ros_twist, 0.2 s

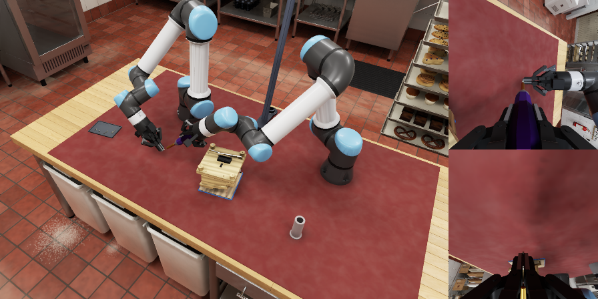R 420 -340 79, -1 64 -77, -100 0 1, 2. L 420 -172 214, 0 -71 -70, 0 -70 71, 30. Camera 1221 484 1143, -62 -36 -70, -52 86 2

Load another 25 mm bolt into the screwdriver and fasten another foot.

right_twist: {linear: {x: 0.004, y: 0.001, z: 0.002}, angular: {x: 0.00, y: 0.00, z: 0.00}}
right_gripper: {position: 0.000}
left_twist: {linear: {x: -0.002, y: -0.020, z: -0.029}, angular: {x: 0.00, y: 0.00, z: 0.00}}
left_gripper: {position: 0.020}
